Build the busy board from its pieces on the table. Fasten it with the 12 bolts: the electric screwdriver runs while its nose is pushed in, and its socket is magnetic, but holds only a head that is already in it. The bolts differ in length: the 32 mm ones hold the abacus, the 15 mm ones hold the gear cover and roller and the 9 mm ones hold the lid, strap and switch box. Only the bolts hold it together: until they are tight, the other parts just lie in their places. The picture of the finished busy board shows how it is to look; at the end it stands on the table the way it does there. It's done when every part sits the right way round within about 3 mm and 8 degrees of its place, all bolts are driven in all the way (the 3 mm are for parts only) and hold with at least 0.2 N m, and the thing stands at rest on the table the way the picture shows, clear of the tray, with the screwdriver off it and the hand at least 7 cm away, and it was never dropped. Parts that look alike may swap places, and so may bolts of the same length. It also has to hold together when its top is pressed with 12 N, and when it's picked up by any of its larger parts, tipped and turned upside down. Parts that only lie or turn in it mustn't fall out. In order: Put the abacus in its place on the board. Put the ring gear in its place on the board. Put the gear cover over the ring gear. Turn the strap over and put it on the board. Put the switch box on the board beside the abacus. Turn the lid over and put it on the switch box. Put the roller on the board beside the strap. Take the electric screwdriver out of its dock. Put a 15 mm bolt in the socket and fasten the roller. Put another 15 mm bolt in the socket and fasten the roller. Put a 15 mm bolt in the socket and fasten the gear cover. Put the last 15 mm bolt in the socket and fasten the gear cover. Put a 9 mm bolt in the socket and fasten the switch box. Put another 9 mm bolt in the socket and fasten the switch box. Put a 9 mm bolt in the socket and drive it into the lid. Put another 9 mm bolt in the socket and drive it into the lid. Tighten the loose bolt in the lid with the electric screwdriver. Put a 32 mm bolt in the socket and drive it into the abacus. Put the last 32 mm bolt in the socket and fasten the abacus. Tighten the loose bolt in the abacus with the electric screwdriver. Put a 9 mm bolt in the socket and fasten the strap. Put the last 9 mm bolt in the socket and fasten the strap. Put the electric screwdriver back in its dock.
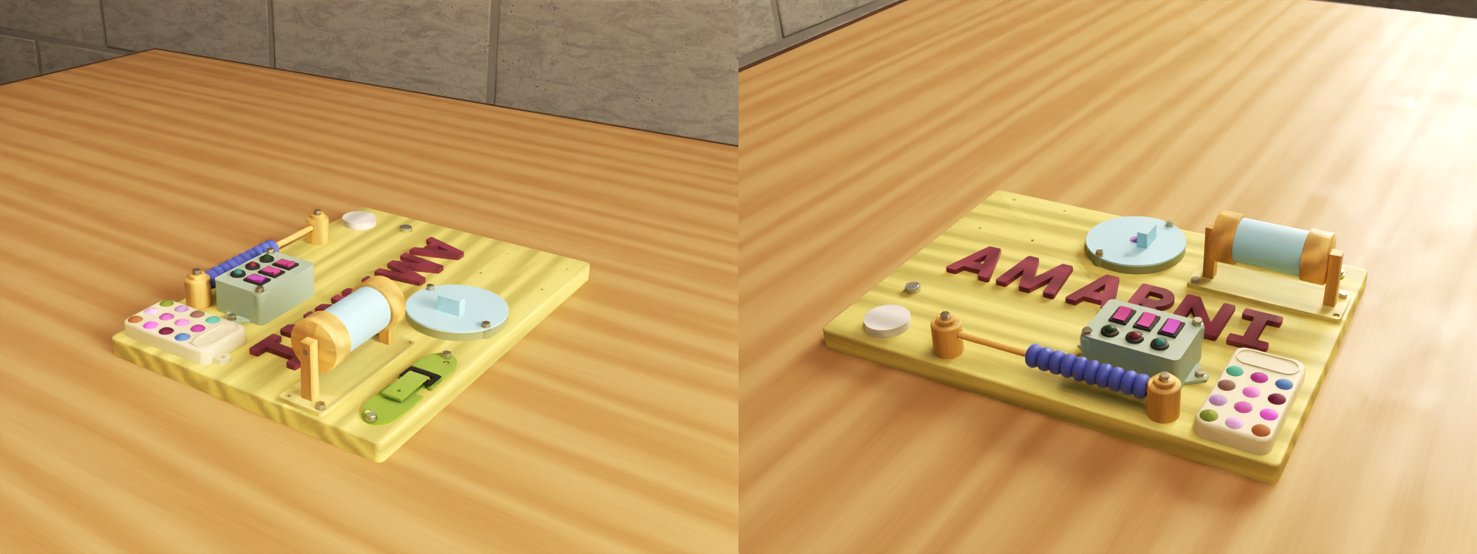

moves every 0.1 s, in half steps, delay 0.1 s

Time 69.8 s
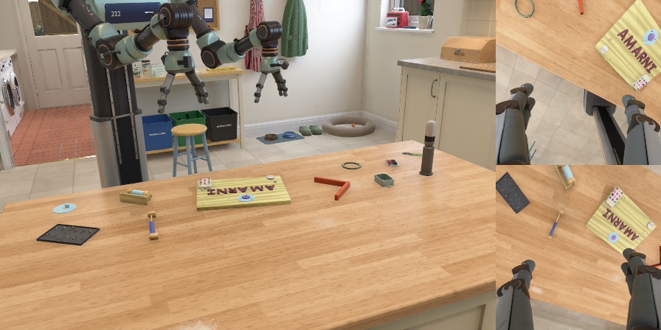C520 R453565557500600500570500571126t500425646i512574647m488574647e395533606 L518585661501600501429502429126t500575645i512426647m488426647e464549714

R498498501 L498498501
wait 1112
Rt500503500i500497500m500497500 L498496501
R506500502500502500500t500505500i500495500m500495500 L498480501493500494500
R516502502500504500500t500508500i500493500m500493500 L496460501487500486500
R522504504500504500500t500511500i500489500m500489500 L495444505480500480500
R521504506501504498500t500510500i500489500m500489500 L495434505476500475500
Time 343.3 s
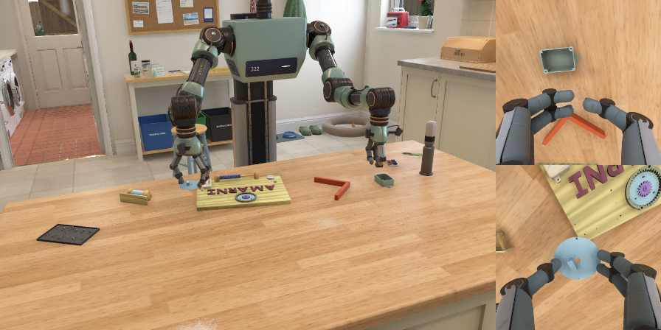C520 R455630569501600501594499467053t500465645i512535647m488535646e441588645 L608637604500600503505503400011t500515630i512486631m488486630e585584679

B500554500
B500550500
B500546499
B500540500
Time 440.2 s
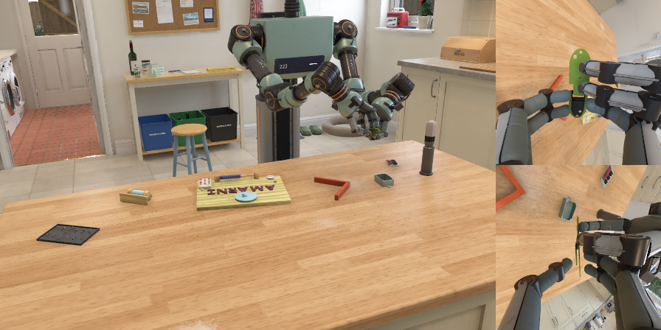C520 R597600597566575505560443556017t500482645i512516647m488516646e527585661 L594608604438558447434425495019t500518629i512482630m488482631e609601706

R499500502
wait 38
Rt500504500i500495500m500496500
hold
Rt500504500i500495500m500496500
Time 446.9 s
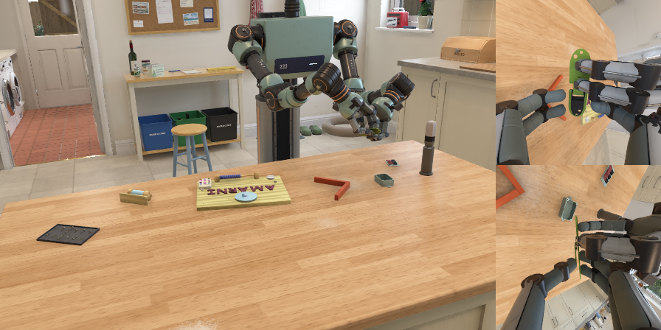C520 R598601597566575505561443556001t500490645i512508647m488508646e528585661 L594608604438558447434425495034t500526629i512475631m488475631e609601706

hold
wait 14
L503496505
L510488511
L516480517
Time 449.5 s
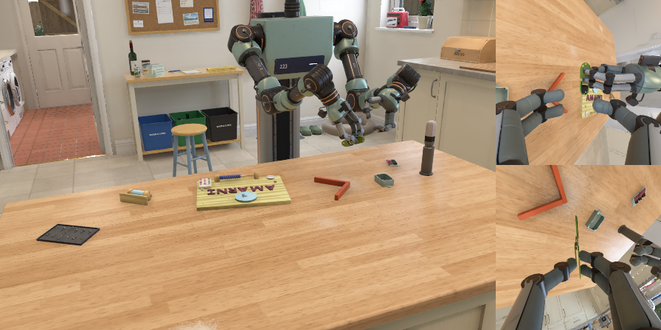C520 R582608594552585498558466574001t500490645i512508647m488508646e524589662 L601602610438558447434425495037t500528630i512474631m488474631e615602709

R418536490468474529500
R418538490469474529500
R416540488470474527500
R414542489468474529500
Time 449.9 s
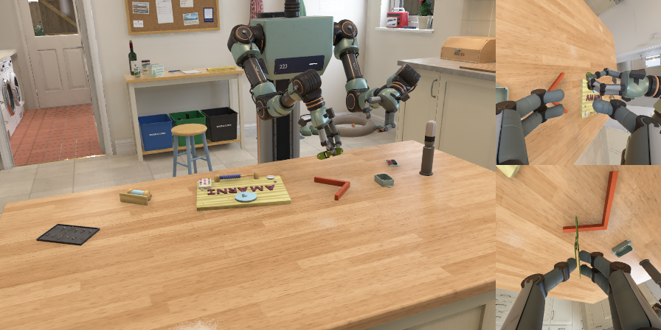C520 R564617591535593485546497589001t500490645i512508647m488508646e519595666 L601602610438558447434425495037t500528630i512474631m488474631e615602709

R417540492468476529500
R417540494468476529500
R417538494468474527500
R417538492470474527500
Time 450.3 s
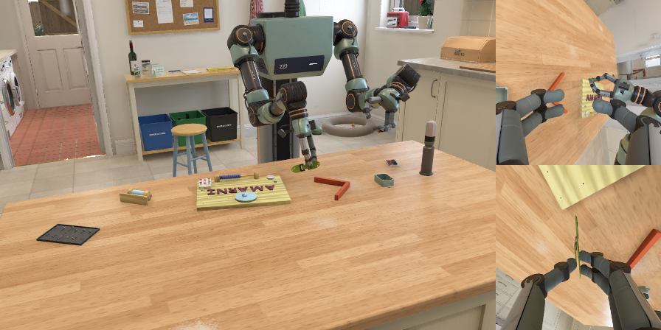C520 R545626589520593468526527593001t500490645i512508647m488508646e510604674 L601602610438558447434425495037t500528630i512474631m488474631e615602709

R411540491468474529500
R414540489468476527500
R418540490470478525500
R436542493476482520500
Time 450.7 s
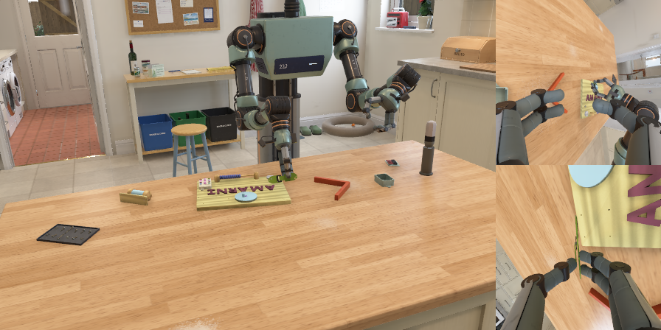C520 R526636586509586449500551586001t500490645i512508647m488508646e497611684 L601602610438558447434425495037t500528630i512474631m488474631e615602709

R469542498487490509500
R494542500497498503500
R504536501
R504524501
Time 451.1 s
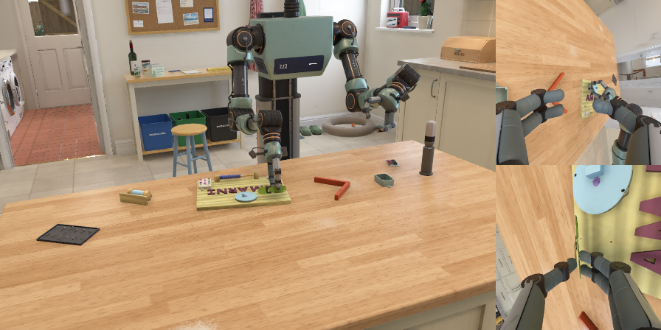C520 R519645585507582443491557582001t500490645i512508647m488508646e489613690 L601602610438559447433425495037t500528630i512474631m488474631e615602709

R501510502
hold
hold
hold
hold
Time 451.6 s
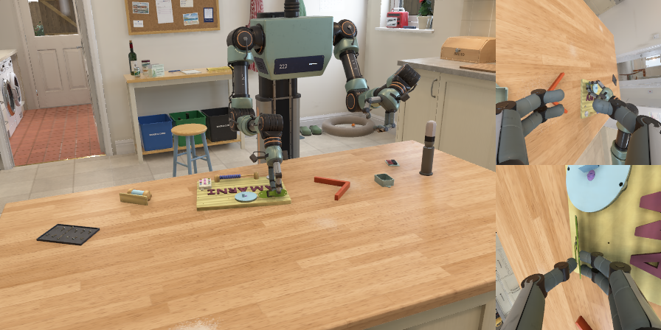C520 R520647585506582443491557582001t500490645i512508647m488508646e490613691 L601602610438558447433425495037t500528630i512474631m488474631e615602709

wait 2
R499498502
R499502502
R499504502
R499504502
R499504502
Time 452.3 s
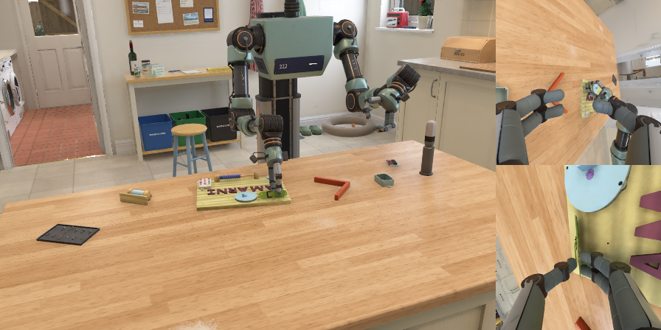C520 R520648585506582443491557582001t500490645i512508647m488508646e490613691 L601602610438558447434425495037t500528630i512474631m488474631e615602709

R499504502
R499502502
hold
hold
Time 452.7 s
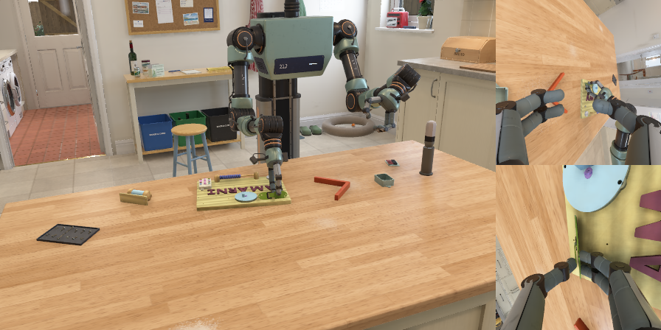C520 R520649585506582443491557582001t500490645i512508647m488508646e490613691 L601602610438558447434425495037t500528630i512474631m488474631e615602709

hold
R499498502
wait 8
Rt500508497i500493497m500494498
R499496502t500502499i500498499m500499499
R498494506t500499500i500501500m500501500
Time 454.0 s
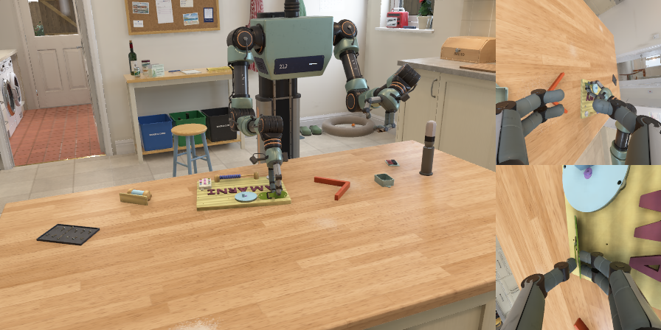C520 R520649585506582443491557582002t500490645i512508647m488508646e490613691 L601602610438558447434425495037t500528630i512474631m488474631e615602709

R499494512t500498500i500502500m500502500
R499492518t500500499i500500499m500500499
R498490522t500499500i500501500m500501500
R499484520t500495500i500507500m500505500
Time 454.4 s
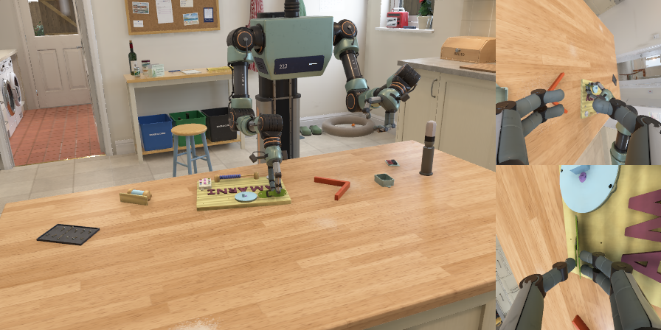C520 R519648588506582443491557582005t500488645i512510647m488510646e490614693 L601602610438558447434425495037t500528630i512474631m488474631e615602709

R498466516t500485500i500515500m500513501
R499454510t500493500i500507499m500506500
R498456506t500489500i500511500m500511500
R499468504t500495500
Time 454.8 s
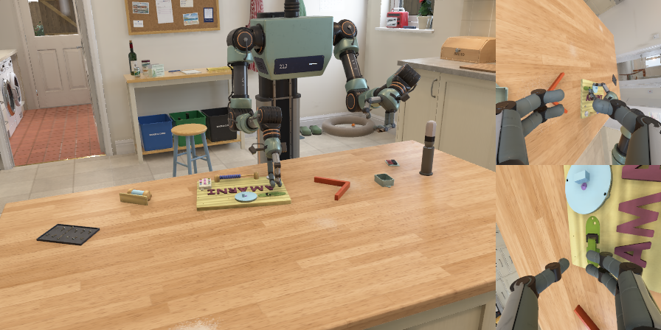C520 R519641591507582443491557582024t500478645i512520646m488518646e489614695 L601602610438558447434425495037t500528630i512474631m488474631e615602709

R499482504m500507500
hold
Ri500501500
hold
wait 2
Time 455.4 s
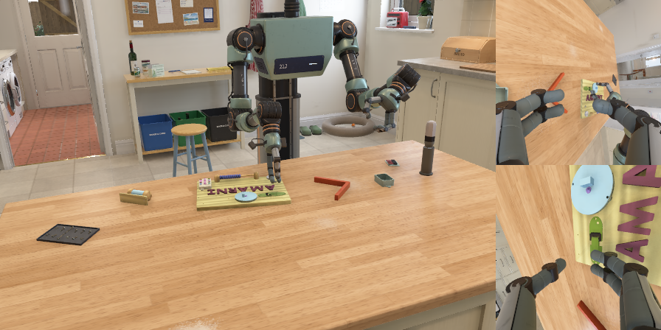C520 R519638591506582443491557582036t500473645i512526647m488526646e489614694 L601602610438558447434425495037t500528630i512474631m488474631e615602709

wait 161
R501496502
R499486502
R499476502
R500480500
hold
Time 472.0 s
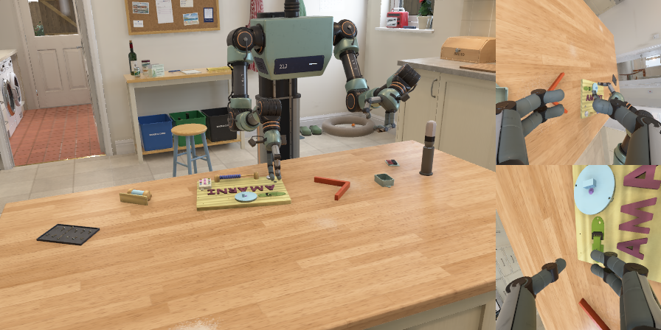C520 R519635591507582443491557582036t500473645i512526647m488526646e489614693 L601602610438558447434425495037t500528630i512474631m488474631e615602709

hold
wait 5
Rt500493503i500507502m500507502
Rt500477505i500522504m500522504
Rt500464503i500533502m500536502
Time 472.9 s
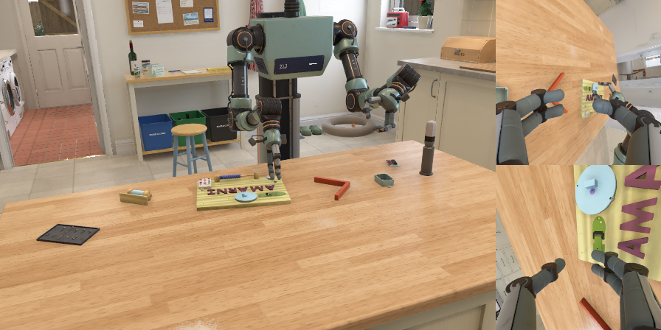C520 R519635591506582443491557582043t500469647i512529648m488529648e489614693 L601602610438558447434425495037t500528630i512474631m488474631e615602709

Rt500461498i500540498m500536499
Rt500473496i500529496m500527497
Rt500484496m500516497
Rm500508498
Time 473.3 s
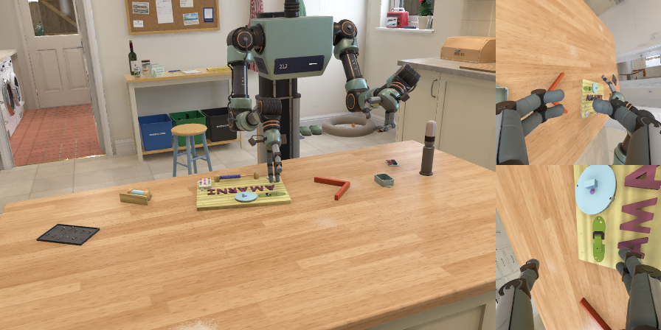C520 R519635591506582443491557582124t500428647i512570648m488569648e489614693 L601602610438558447434425495037t500528630i512474631m488474631e615602709

hold
Rt500500499
Rt500501500
hold
